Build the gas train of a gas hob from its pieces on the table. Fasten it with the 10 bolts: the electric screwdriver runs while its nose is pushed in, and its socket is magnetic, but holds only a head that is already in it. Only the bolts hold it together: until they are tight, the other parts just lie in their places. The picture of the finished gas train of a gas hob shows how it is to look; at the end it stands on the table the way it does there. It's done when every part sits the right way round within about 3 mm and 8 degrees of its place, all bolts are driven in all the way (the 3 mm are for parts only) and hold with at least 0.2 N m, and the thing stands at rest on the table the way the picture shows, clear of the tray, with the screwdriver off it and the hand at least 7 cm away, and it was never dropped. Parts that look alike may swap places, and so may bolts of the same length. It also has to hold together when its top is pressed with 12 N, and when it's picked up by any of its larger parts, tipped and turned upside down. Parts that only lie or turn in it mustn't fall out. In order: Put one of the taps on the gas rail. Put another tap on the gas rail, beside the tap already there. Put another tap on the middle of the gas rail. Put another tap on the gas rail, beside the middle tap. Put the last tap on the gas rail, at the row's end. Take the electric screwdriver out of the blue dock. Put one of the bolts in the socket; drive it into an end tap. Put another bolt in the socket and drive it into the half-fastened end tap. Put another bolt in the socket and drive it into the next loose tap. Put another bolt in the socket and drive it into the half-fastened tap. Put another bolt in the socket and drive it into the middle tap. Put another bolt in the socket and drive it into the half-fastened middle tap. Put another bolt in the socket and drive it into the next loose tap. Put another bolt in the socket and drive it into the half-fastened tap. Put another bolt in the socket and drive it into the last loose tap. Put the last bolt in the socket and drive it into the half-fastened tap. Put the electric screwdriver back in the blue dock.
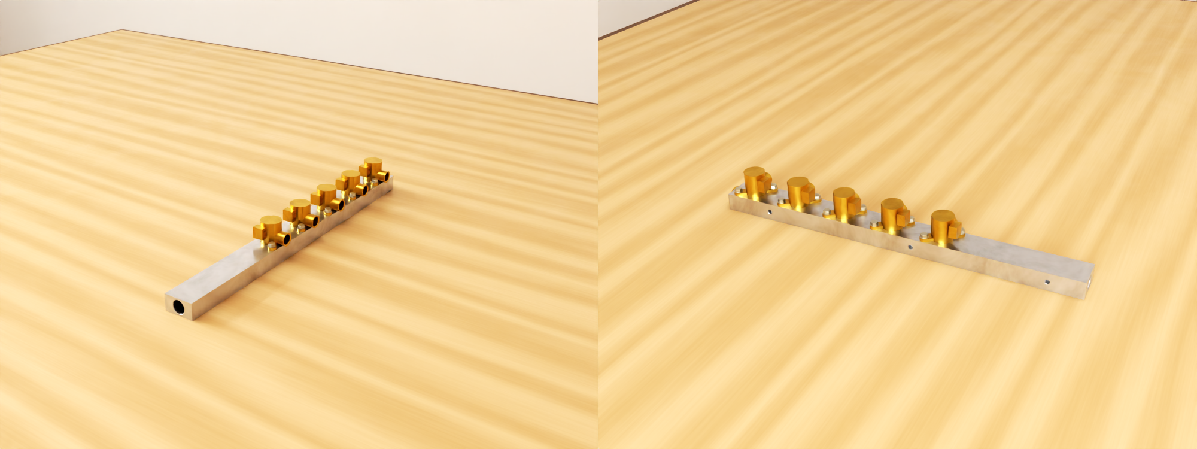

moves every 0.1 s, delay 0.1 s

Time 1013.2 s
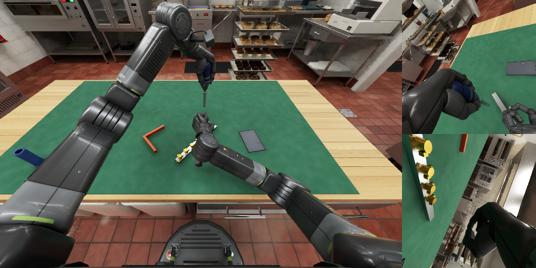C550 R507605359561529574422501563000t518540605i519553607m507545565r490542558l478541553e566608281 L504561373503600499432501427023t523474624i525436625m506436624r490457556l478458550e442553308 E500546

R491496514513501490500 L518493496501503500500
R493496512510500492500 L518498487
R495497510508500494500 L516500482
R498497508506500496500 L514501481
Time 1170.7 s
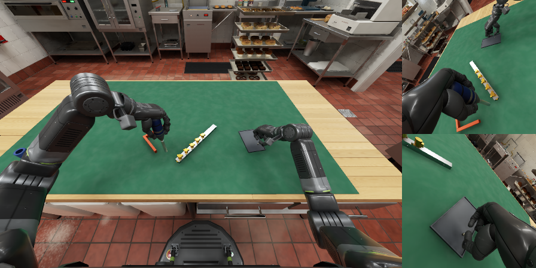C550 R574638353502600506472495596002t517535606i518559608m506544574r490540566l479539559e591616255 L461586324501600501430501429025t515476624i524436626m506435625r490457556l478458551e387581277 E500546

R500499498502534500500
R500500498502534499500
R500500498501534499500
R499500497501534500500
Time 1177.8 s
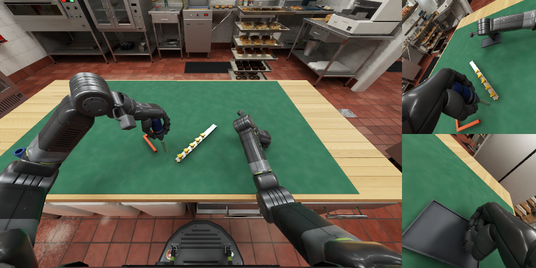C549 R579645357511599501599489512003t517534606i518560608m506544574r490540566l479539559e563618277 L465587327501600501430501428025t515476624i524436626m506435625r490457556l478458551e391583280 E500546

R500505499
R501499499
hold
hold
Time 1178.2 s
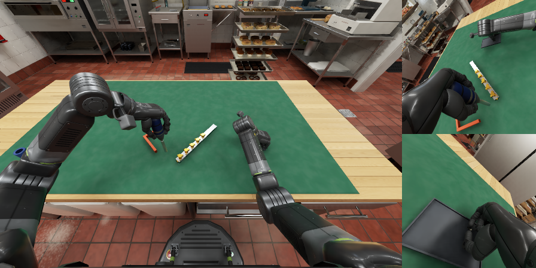C549 R579646357511599501599489512003t517534606i518560608m506544574r490540566l479539559e563618277 L465587328501600501430501428025t515476624i524436626m506435625r490457556l478458551e392583280 E500546

hold
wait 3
R500501499
R500503499
R500504499
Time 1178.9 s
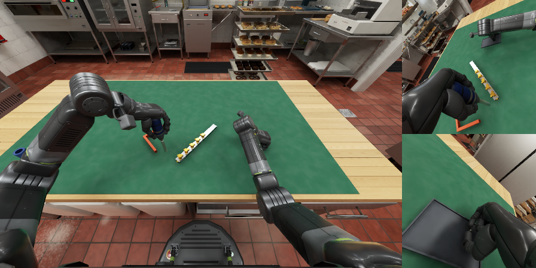C549 R579646357511599501599489512003t517534606i518560608m506544574r490540566l479539559e563618277 L465587327501600501430501428025t515476624i524436626m506435625r490457556l478458551e391583280 E500546

R501503499t500501501i500498500
Rt500501501i500497499m500500499
Rt501503500i501495498m500500497r500500498l500500498 Li497517494
Rt501505499i501494497r500500497l501500497 Lm500514493
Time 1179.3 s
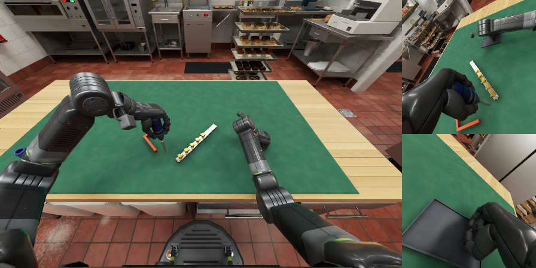C549 R579646357511599501599489512000t517536605i518558608m506544574r490540566l479539559e563618277 L465587328501600501430501428025t515476624i524436626m506435625r490457556l478458551e392583280 E500546

Rt501502500i501497499m500500497r500500497
Rt501503500i501497499m500500497r500500497l501501498
Rt500503499i500498499m500500497r500500497l500500498 Lt504468489i496518494
Ri500497499m500500497r500500497l500500498 Lt504468488i496518493
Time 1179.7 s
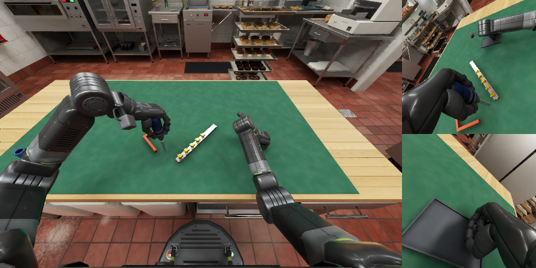C549 R579646357511599501599489512000t518540604i519554606m506544570r490540563l479540556e563618277 L465587328501600501430501428025t515476624i525436626m507435625r490457556l478458551e392583280 E500546

Rt500503499m500500497r500500497l500500498
R501502499m500500497r500501497l500501498
Rt501503499i501496499m500500497l500501498 Lt504466487m499515493
Rm500500497r500501498l500501498 Li498519493
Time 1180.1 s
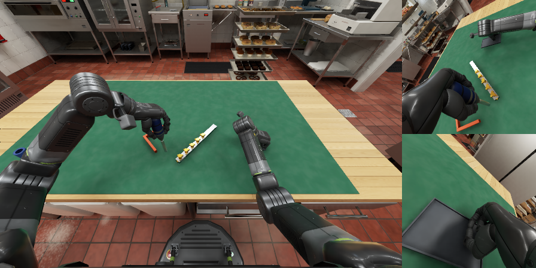C549 R579646357512599501599488512000t518540604i519554606m506544566r490540559l479540554e563618277 L465587328501600501430501428025t515476624i523436626m507436625r490457556l478458551e392583280 E500546

hold
Rt500504499m500501498r500501499l500501499
Rl500501499
Rr499501499e477503496
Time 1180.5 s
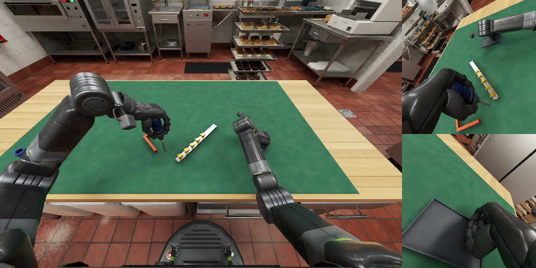C549 R579646357512599502599488512000t518540604i520553606m506544563r490541557l479541552e563618277 L465587328501600501430501428025t515476624i524436626m506436625r490457556l478458551e392583280 E500546

Rt501504499r499501499
R500501498t501503499i500497498 Lt503467488
R501500499t501502499i500497498r500501499 Li496518493
R501494499t501501500i500498499 Lm500515494
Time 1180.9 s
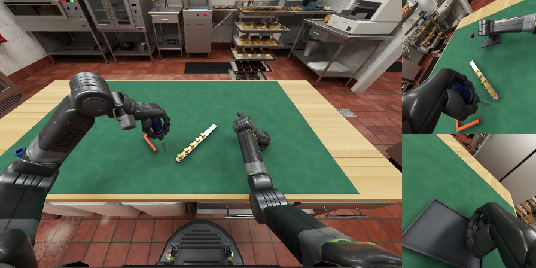C549 R579646357511599501599488512000t518541605i519554607m506545563r490542556l478542551e558619276 L465587328501600501430501428025t515476624i524436626m506436625r490457556l478458551e392583280 E500546

R502487498m500500501r500501500 Lt504467488
R502481499t500501500i500499499r500500501l500499501
R501479499i500498499m500500502r500500502
R500481499m500499502l501499502
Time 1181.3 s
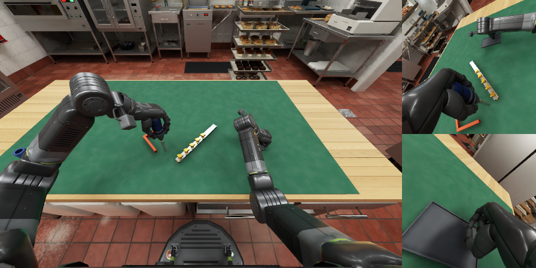C549 R579642357511599501599489512000t518540605i519554607m506545563r490543556l478542551e557618277 L465587327501600501430501428025t515476624i523436626m507435625r490457556l478458551e391583280 E500546

R500484499
R500489499m500500502r500499501
hold
hold
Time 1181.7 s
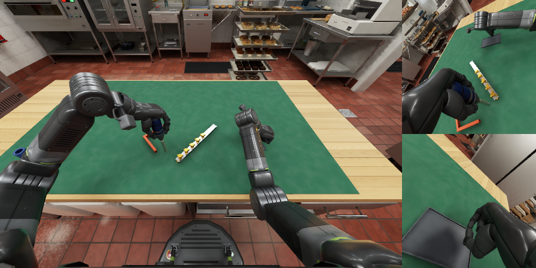C549 R579636357511599501599489512000t518540605i519554607m506544565r490542558l479541553e558617279 L465587328501600501430501428025t515476624i523436626m507435625r490457556l478458551e391583280 E500546

hold
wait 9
Li498517494
R499498499500499499500
R497496499499498498500
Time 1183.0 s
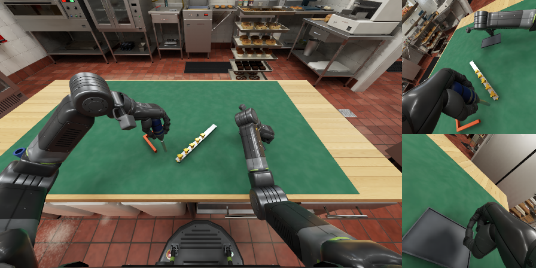C549 R579636357511599501599489512000t518540605i519554607m506544566r490542559l479541553e557617279 L465587327501600501430501428025t515476624i524436626m507435625r490457556l478458551e391583280 E500546

R494494498498496496500 Lt504468489
R490492498498494494500
R487491498497492491500 Lm499515494
R484489498496490490500 Lt503469489
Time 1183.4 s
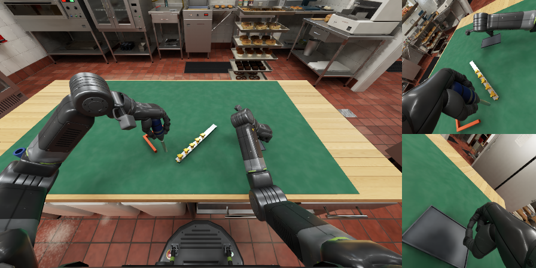C549 R575633356520598499596481520000t518540605i519554607m506544566r490542559l479541553e557617278 L465587327501600501430501428025t515476624i524436626m507435625r490457556l478458551e391583280 E500546

R481487497495488488500
R478485496495486486500t499501500
R477484496495484485500
R475484497494483484500 Li497516494
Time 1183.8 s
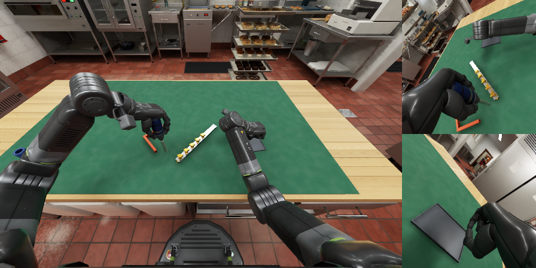C549 R567627355538592498585465539000t517540605i519554607m506544566r490542559l479541553e556618277 L465587327501600501430501428025t515476624i524436626m507435625r490457556l478458551e392583280 E500546

R475484497493484483500i501497498 L503497501m499514493
R474484496494484483500e504500501 L506495505
R474483495494483483500 L511492510
R474484495494483483500t500502499 L515490515t504467488i498517494m498515493
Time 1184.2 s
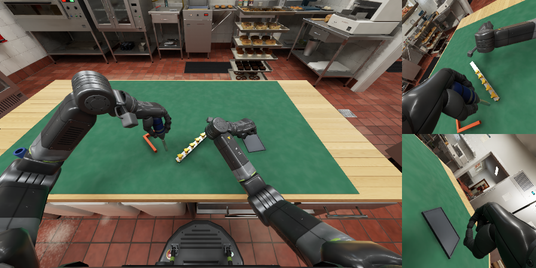C549 R557621354559580502563451560000t517540605i519554607m506545566r490542559l479541553e558618277 L467586330501600501430501428025t515476624i523436626m507435625r490457556l478458551e394583283 E500546

R474484496493484484500 L520487521t504466487
R474485497494484484500 L523485525i497518493
R475486498494484484500 L525483527
R475487499494483483500 L526483527
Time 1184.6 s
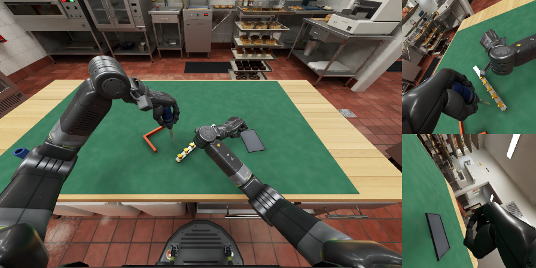C549 R547614353575565511535446576000t517540605i519554607m506545566r490542559l479541553e558618277 L475581340501600500430501428025t515476624i523436626m505436625r490457556l478458551e404579292 E500546

R476489501494483483500 L525483527t504466487m501516493
R475491502494484484500 L525484526
R475494504494484484500 L525485527
R476495506494484484500 L525485527
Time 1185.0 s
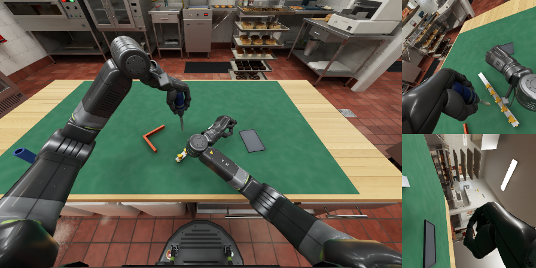C549 R537610355584547525504448585000t517540605i519554607m506545566r490542559l479541553e558617278 L485576351501600500430501429025t515476624i523436626m507435625r490457556l478458551e415574301 E500546

R476497508493483483500e506495507 L525485527500500500500
R475497508493483484500 L525484527
R475498508494483484500 L524483527
R475497508494484484500 L524482526m498516493
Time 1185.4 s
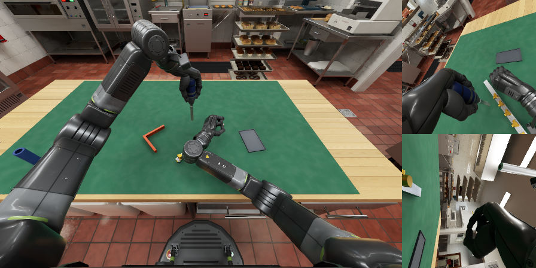C549 R528609358586532539476457587000t517540605i519554607m506545566r490542559l479541553e560616280 L494571361501600499430500429025t515476624i523436626m507435625r490457556l478458551e424568306 E500546

R476497508494483483500 L525482525
R476497509494483483500 L526483525
R478497509494484484500 L525484524
R478497509494484485500 L524486521t503466487
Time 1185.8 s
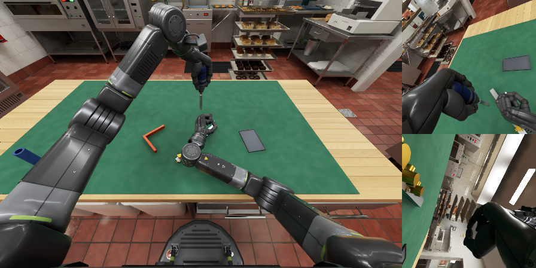C549 R516607363580514559446476580000t517540605i519554607m506545566r490542559l479541553e562613283 L505564373501600499430500429025t515476624i523436626m505436625r490457556l478458551e440557311 E500546

R481497509495485486500e508490510 L523489514
R484497509495487488500 L522492505
R489496509496490490500 L520495495
R491496508497491492500 L518498487
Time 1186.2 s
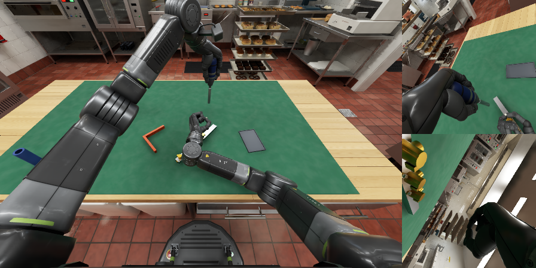C550 R505604364570505571429492570000t517540605i519554607m506545566r490542559l479541553e560608283 L510560373501600500430500429025t515476624i523436626m505436625r490457556l478458551e445549308 E500546

R494496508498493494500 L515500482
R498497506498495496500 L513501481500500499500
R501498505499497497500 L510500485
R502498504t501502500 L507499490t503466487
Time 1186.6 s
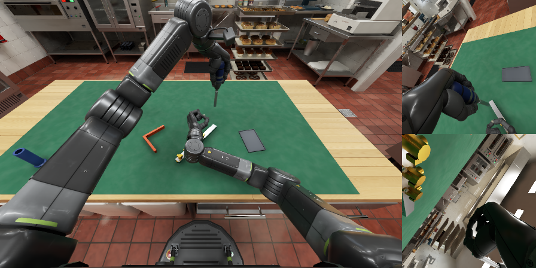C550 R504603367565503576424499565000t517540605i519554607m506545566r490542559l479541553e562606284 L515560367501600500430501429025t515476624i523436626m505436625r490457556l478458551e446552308 E500546

R501498503 L504499494
hold
L500498498
hold
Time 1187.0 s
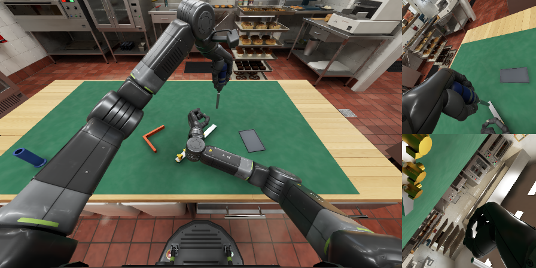C550 R504603368565502576424499565000t518541606i519554607m506545566r490542559l479541553e562605285 L516561366502600500430501429025t515476624i523436626m505436625r490457556l478458551e446553308 E500546

Rt500502499 Lt502466487
Ri500497499
hold
Lt503466487
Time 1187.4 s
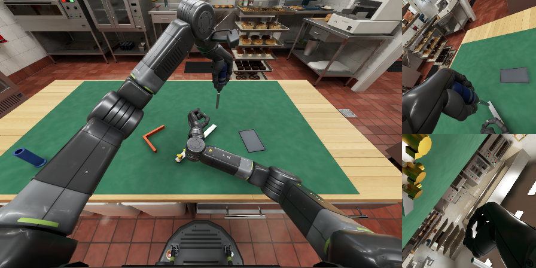C550 R504603368565502576424499565000t518541606i519553608m506545566r490542559l479541553e562605285 L516561365502600500430501429025t514475624i523436625m505436625r490457556l478458551e446553308 E500546

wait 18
L499498499
L497498499500497500500
L493499499500494500500
L488501500500490500500
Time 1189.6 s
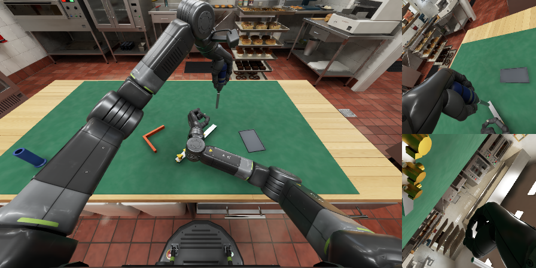C550 R504603368565502576424499565000t517540606i519553608m506545566r490542559l479541553e562605285 L515561366502600500432501427025t514475624i523436625m505436625r490457556l478458551e445553308 E500546

L483502500500487500500
L479503501500483500500
L478504501500481500500
L480505501500483500500
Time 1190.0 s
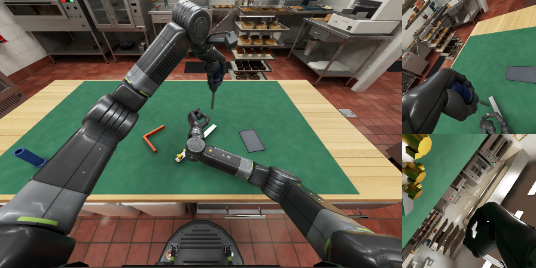C550 R504603368565502576424499565000t517540606i519553608m506545566r490542559l479541553e562605285 L510562366502600500444501417025t514475624i523436625m505436625r490457556l478458551e441555308 E500546

L485503500500487500500
L491502500500491500500
L495501499500495500500
L498500499500498500500
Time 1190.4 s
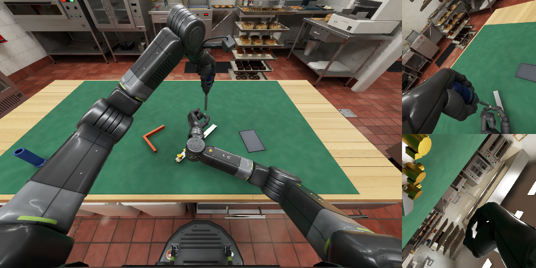C549 R508605372564502577423499564000t517540606i519553608m506545566r490542559l479541553e567607289 L507566370502600500462501407025t514475624i523436625m505436625r490457556l478458551e441560311 E500546

hold
hold
hold
hold
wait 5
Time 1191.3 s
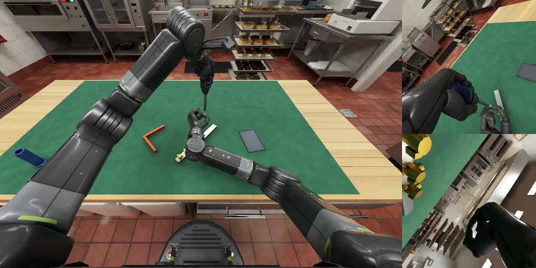C550 R504603368565502576424499565000t517540606i519553608m506545566r490542559l479541553e562605285 L503565367502600500463501407025t514475624i523436625m505436625r490457556l478458551e437558307 E500546

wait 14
R500497498i500498499
R500494498
R500491498
R500489499
R500489499
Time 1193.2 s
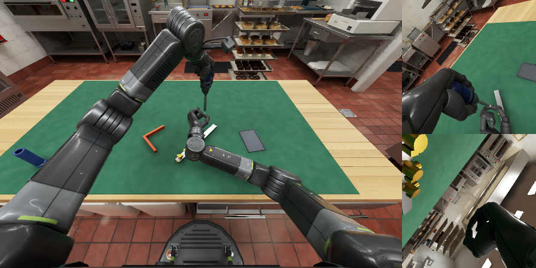C550 R504601368565502576424499565000t517540606i519553608m506545566r490542559l479541553e563605285 L503565367502600500463501407025t514475624i523436625m505436625r490457556l478458551e437558307 E500546

R500491499
R500494499
R500495499
R500495499
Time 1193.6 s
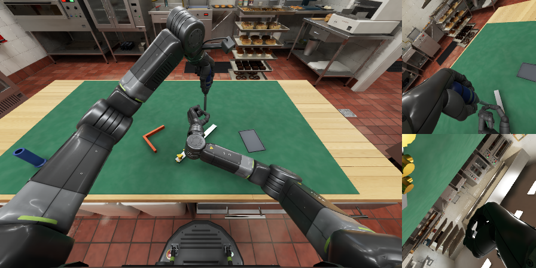C550 R504598368565502576424499565000t517540606i519553608m506545566r490542559l479541553e562604286 L503565367502600500463501407025t514475624i523436625m505436625r490457556l478458551e437558307 E500546

R500496498
R500497499
R501498499
R501498500
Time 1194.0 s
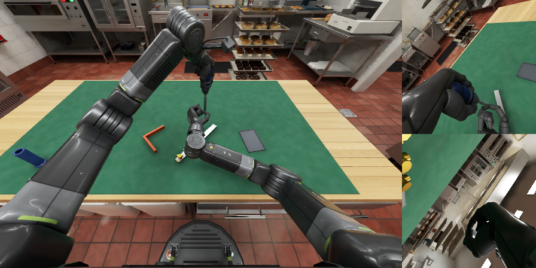C550 R504597368565502576424499565000t518540606i519553608m506545566r490542559l479541553e563604286 L503565367502600500463501407025t514475624i523436625m505436625r490457556l478458551e437558307 E500546

R501498499
hold
R500497499
hold
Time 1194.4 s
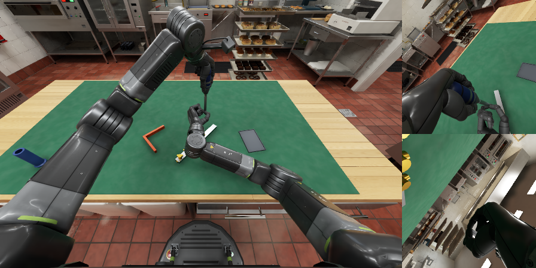C550 R504597368565502576424499565000t518540606i519554608m506545566r490542559l479541553e563604286 L503565367502600500463501407025t514475624i523436625m505436625r490457556l478458551e437558307 E500546

Lt502466487
hold
R500500499
R501502499 Lt503466487
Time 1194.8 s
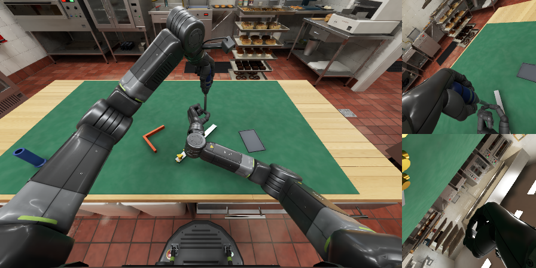C550 R504597368565502576424499565000t518540606i519554608m506545566r490542559l479541553e563604286 L503565367502600500463501407025t513475624i523436625m505436625r490457556l478458551e437558307 E500546

R501504499
R501506499
R500508499
R500509499
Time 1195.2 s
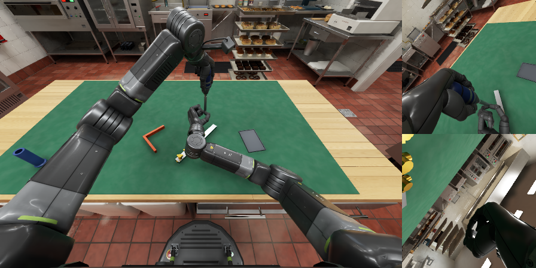C550 R504599368565502576424499565000t518541605i519553607m506545566r490542559l479541553e563605285 L503565367502600500463501407025t513475624i523436625m505436625r490457556l478458551e437558307 E500546

R500509499t500502499i500498499
R500508499
R500496499
hold
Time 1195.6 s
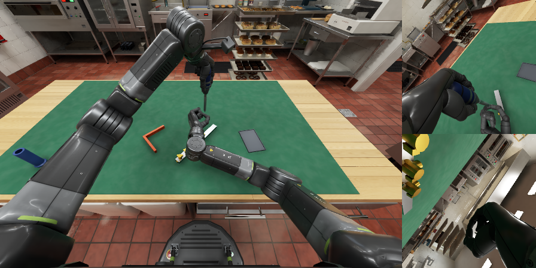C550 R504603368565502576424499565000t517541605i519553607m506545566r490542559l479541553e563606285 L503565367502600500463501407025t513475624i523436625m505436625r490457556l478458551e437558307 E500546

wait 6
Lt504466487
hold
hold
hold
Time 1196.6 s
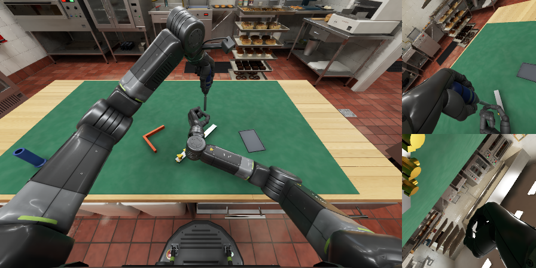C550 R504601368565502576424499565000t517541605i519553607m506545566r490542559l479541553e563605285 L503565367502600500463501407025t513475624i523436625m505436625r490457556l478458551e437558307 E500546

hold
hold
hold
hold
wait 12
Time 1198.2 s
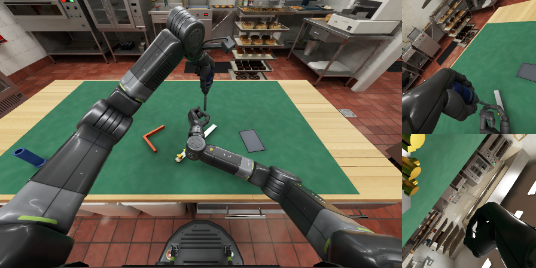C550 R504601368565502576424499565000t517541605i519553607m506545566r490542559l479541553e563605285 L503565367502600500463501407025t513475624i523436625m505436625r490457556l478458551e437558307 E500546

hold
hold
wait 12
Ri501497499
R498499496t501507496i501493496r500500501l500500501
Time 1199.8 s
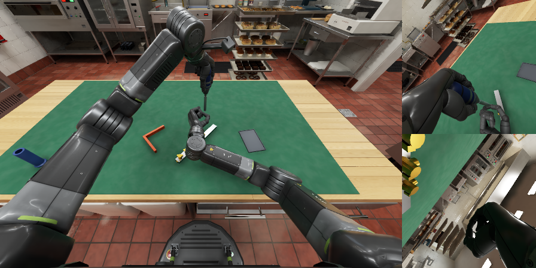C550 R504601368565502576424499565000t517541605i519553607m506545566r490542559l479541553e563605285 L503565367502600500463501407025t513475624i523436625m505436625r490457556l478458551e437558307 E500546

R494499492t502513492i503487492
R492500486498500502500t503517489i504484489m500500499r500501499l500500499
R494501481495500504500m500500498r500501498l500501498
R502501477490500508500t503517489i504485489m500500497r500501497
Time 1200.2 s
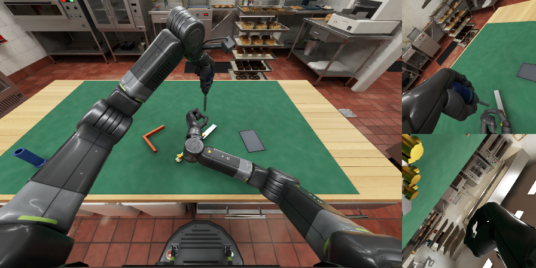C550 R502601363565506576424499565000t517543605i519551607m507545565r490542558l478541552e561607283 L503565367502600500463501407025t513475624i523436625m505436625r490457556l478458551e437558307 E500546

R511500476485500512500
R523499479480501517500i504484488l500500499 L498500497
R532499481476501520500t503517488e523502492 L495504493500501500500
R538498483475501521500m500501500 L489509488
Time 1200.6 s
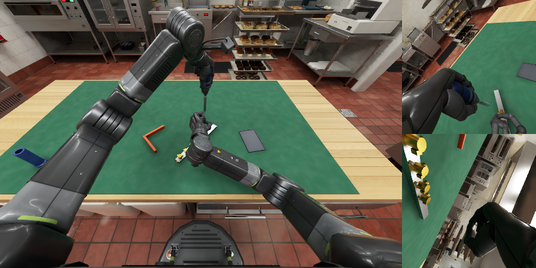C549 R514605359560539570424500565000t517543606i519551608m507544563r490543556l478542551e571611284 L506568370502600500464501407025t513475624i523436625m505436625r490457556l478458551e440561310 E500546

R539497484475500522500 L484513482500502500500t504466487
R539499484474500522500 L479519477500503500500
R538501484474500522500 L476523473500504500500
R538501485474500521500 L474525471500504500500
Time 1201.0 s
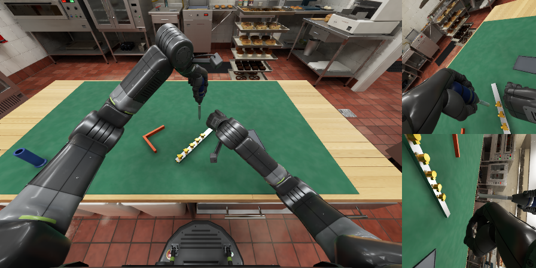C550 R523605349545572553424500565000t517543606i519551608m507545563r490543556l478542551e576609277 L495573359502600501460502408025t513475624i523436625m505436625r490457556l478458551e428565305 E500546

R538501486474500521500 L474525470499503500500
R532500488474500522500 L474525470499503500500
R521501491474500522500 L475525470499504500500
R505502496473500522500 L475525471500504500500
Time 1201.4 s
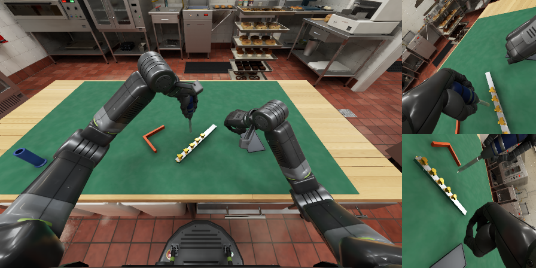C550 R536607343519596522423500564000t517543606i519551608m507545563r490543556l478542551e584609273 L485583347502600500456501410025t513475624i523436625m505436625r490457556l478458551e415576298 E500546

R489503501473500522500 L475524472500504500500
R473505506474500522500 L477524476499503500500
R462506509474500521500 L481524480499503500500
R456506511474500521500e471493520 L487521486
